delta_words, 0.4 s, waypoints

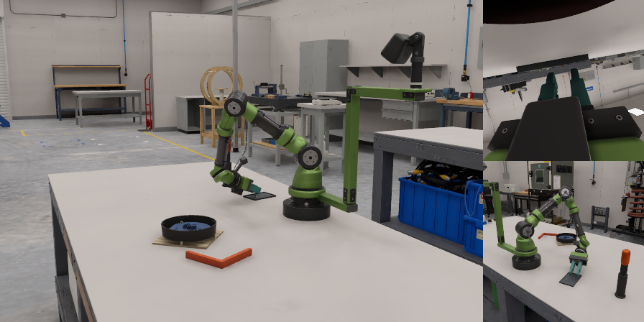R 53 481 2056, 64 44 64, -71 -1 71, 24. Camera 513, 0 17 98, 100 0 0

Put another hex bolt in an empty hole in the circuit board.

R left 1 down 11 away 1 cw 1 close 12
